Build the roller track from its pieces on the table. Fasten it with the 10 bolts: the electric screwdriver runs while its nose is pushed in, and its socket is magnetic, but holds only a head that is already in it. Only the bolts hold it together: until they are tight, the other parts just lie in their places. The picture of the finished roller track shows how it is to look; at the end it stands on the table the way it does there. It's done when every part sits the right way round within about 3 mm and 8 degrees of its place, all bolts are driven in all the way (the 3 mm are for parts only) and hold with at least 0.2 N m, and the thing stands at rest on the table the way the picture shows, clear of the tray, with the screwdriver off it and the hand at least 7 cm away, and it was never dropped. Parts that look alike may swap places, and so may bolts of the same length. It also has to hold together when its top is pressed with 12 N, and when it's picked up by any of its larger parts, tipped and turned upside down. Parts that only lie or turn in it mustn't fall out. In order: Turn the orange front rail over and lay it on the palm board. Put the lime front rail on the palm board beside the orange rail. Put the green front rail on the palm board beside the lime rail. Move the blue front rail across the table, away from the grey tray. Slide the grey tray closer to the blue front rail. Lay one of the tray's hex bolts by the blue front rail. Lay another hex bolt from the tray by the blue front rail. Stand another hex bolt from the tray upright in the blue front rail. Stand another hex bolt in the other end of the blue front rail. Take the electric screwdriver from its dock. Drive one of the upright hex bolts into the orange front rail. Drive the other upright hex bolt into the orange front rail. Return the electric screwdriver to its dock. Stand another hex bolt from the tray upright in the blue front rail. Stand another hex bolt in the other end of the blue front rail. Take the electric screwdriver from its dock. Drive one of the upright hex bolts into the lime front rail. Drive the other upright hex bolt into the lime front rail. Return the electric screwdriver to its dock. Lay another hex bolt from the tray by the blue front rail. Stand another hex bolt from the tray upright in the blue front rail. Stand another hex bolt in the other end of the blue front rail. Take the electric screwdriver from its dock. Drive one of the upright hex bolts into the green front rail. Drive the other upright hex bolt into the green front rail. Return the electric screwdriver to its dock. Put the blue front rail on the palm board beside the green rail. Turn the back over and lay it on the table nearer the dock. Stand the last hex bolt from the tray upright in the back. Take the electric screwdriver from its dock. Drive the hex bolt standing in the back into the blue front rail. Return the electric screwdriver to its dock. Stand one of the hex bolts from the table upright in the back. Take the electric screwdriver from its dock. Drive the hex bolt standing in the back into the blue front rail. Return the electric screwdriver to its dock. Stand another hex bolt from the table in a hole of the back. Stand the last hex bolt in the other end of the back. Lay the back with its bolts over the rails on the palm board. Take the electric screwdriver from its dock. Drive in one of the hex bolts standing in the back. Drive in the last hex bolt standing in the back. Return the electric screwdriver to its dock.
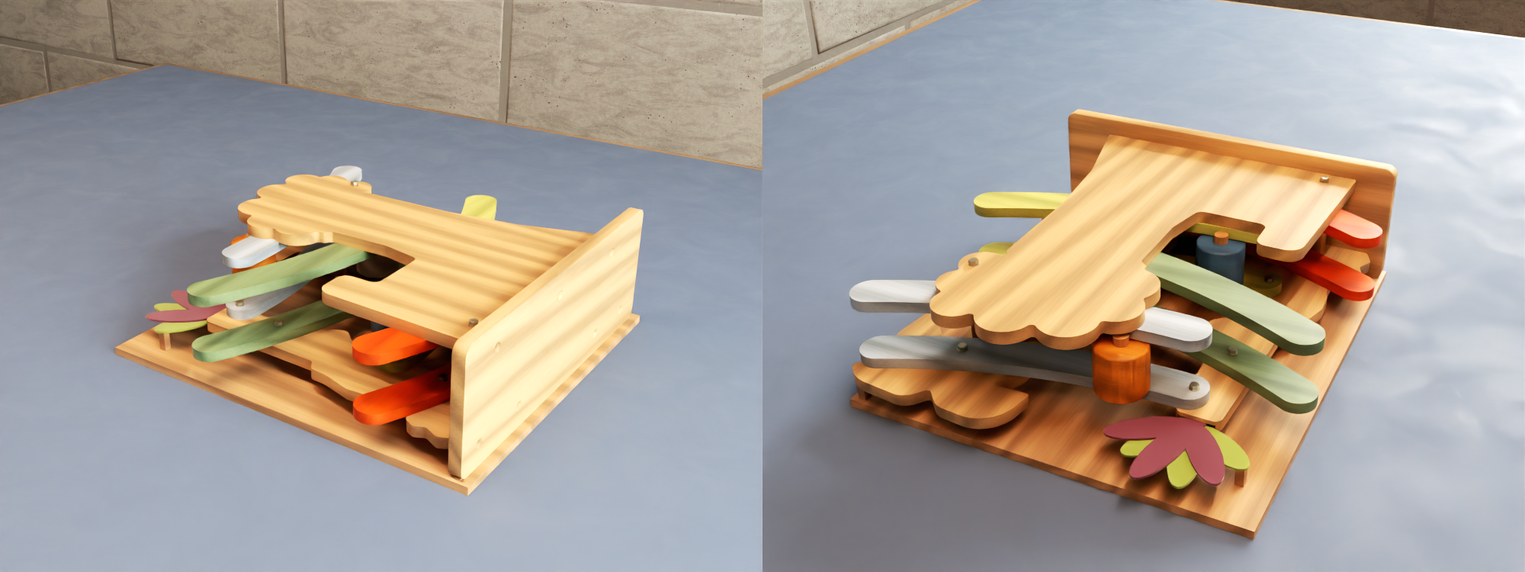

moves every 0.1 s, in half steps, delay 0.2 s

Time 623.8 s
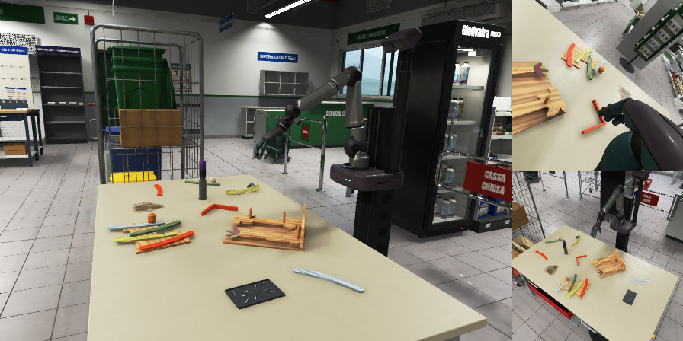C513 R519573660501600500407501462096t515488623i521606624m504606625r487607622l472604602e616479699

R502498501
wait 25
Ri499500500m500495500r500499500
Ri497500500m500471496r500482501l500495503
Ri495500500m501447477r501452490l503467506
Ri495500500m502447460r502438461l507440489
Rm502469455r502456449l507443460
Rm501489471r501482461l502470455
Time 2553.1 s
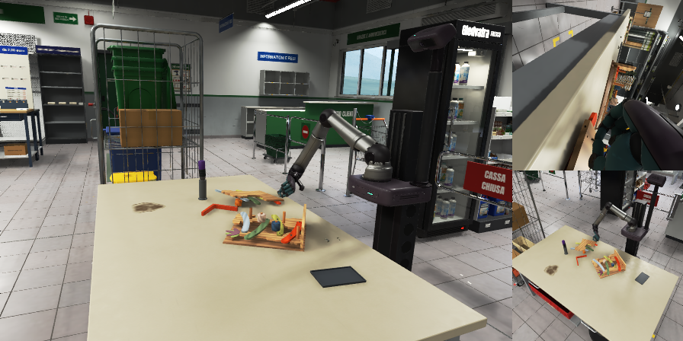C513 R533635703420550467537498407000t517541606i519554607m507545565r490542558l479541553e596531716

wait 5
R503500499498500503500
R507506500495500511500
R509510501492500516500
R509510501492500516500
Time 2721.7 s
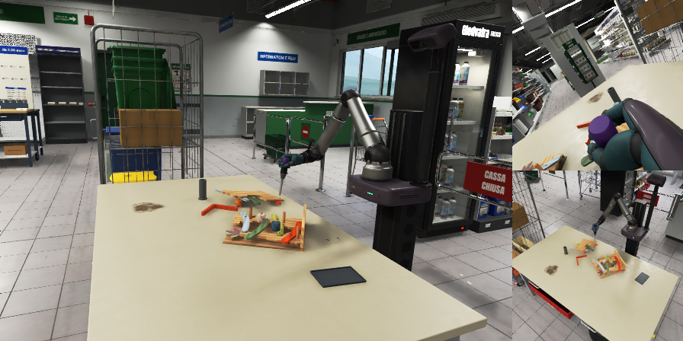C513 R539593702459534415409488540002t516540622i522558624m506557624r490543556l478541551e620506708

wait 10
Rt500505499
hold
hold
Rt501507498
hold
hold
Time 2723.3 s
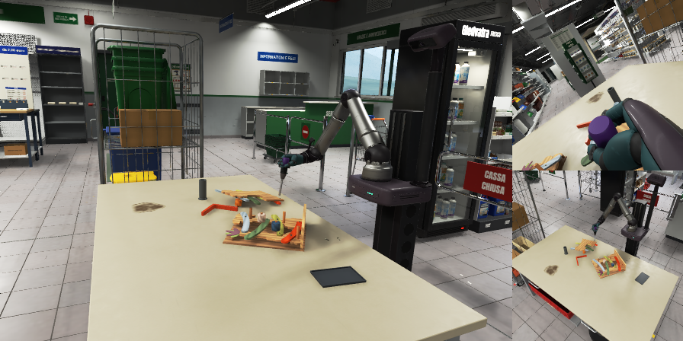C513 R539593702459534415409488540003t515540623i522558624m506557624r490543556l478541551e620506708

R509502501502500501500
R515508503
R517512504
R509514501
R503510499
R498508499
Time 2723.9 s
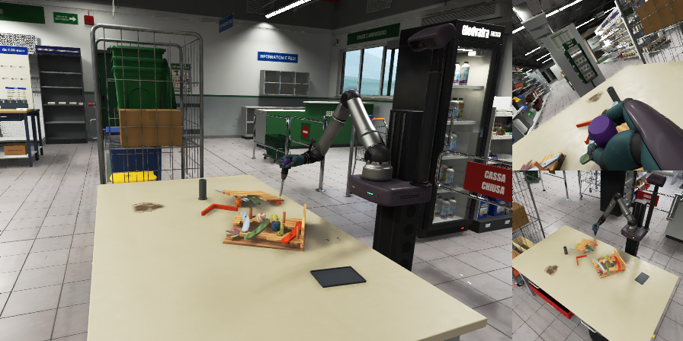C513 R541594702458534416409488540003t515540623i522558624m506557624r490543556l478541551e620507710

hold
hold
hold
hold
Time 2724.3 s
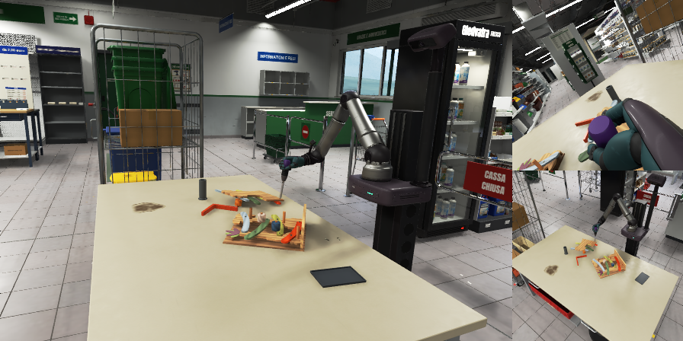C513 R541596702458534416409488540003t515540623i523558624m506557624r490543556l478541551e620508711

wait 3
Ri500496499
R501498498
hold
R501500498
R501502498
R500504500
R498504499
R499504497
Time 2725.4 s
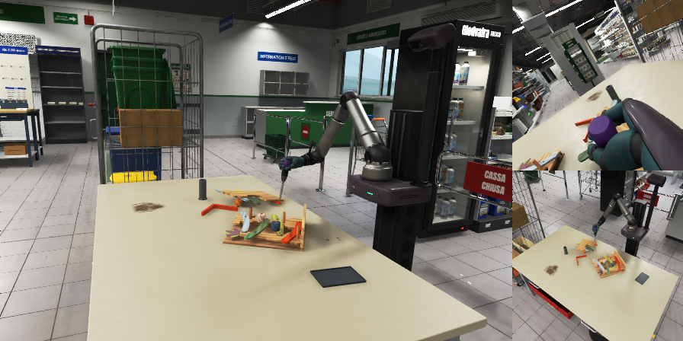C513 R541597702458534416409488540003t515540623i523558624m506557624r490543556l478541551e619508711

R499504497m500497499
R499506497
R498508496
R498508496
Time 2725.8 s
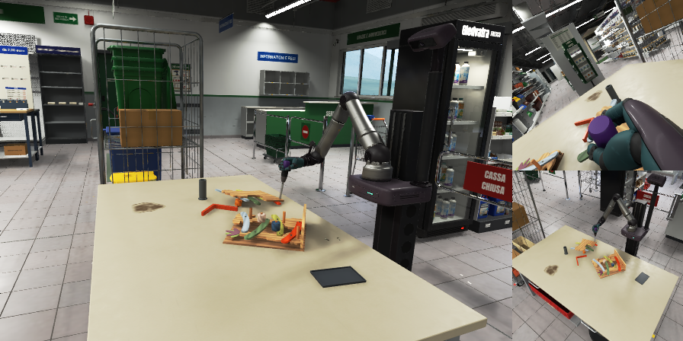C513 R540597702458534416409487540003t516540623i523558624m507557624r490543556l478541551e619509711

R498508496i499495499
hold
hold
Ri499495498
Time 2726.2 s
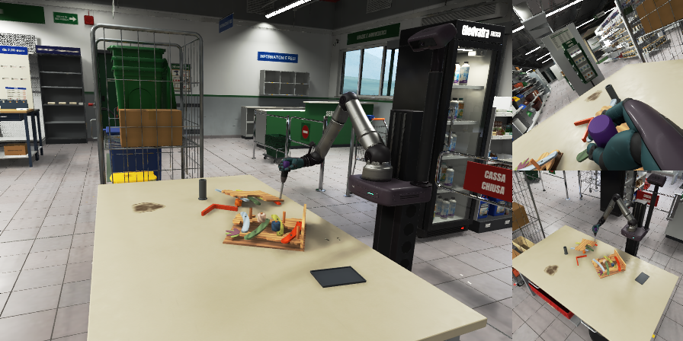C513 R540598702458534416409487540003t516540623i523558624m507556624r490543556l478541551e619509712

Rt499507498
R501496498
R502490497
R504484498
R503480499
R504474501
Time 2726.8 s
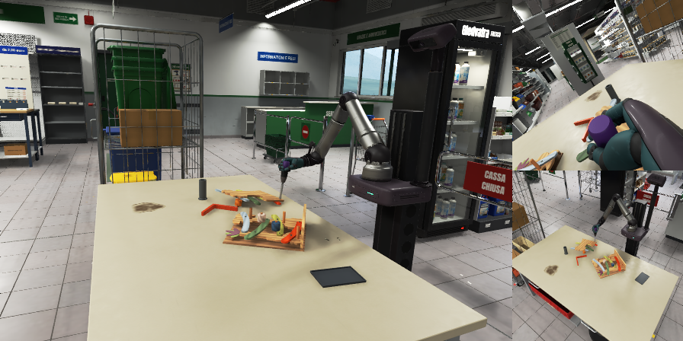C513 R540598702458534416409488540002t516539623i523557624m507557624r490543556l478541551e619509711

R504472501
R504470501
R503468502t500508497
R502470501i500496499
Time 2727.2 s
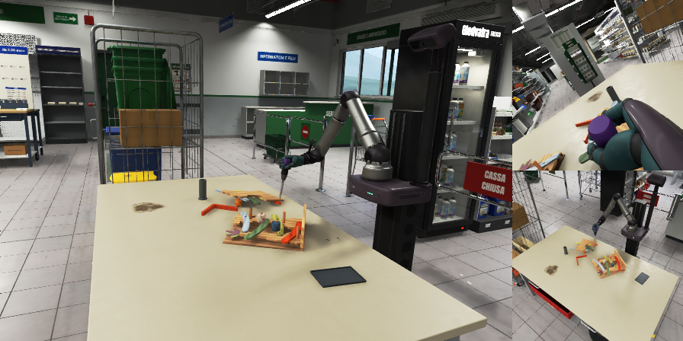C513 R540594702458534416409488540003t516539623i523557624m507557624r490543556l478541551e620507709

R500474500
R498482499t500507498
hold
hold
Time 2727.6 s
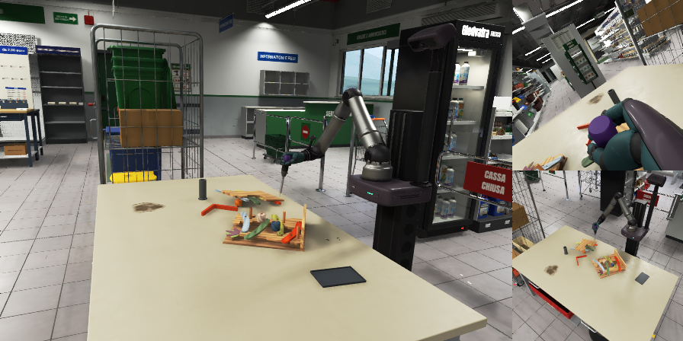C513 R540589703458534416409487540002t516540623i523557624m507557624r490543556l478541551e621503706

hold
hold
hold
hold
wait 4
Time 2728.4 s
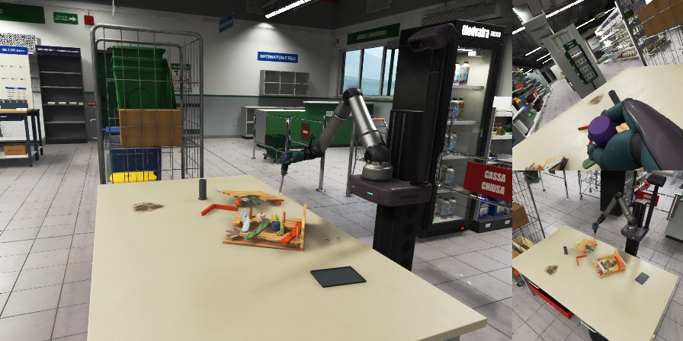C513 R540588703458534416409488540002t516539623i523557624m507557624r490543556l478541551e621503706

Rt501508498
hold
hold
hold
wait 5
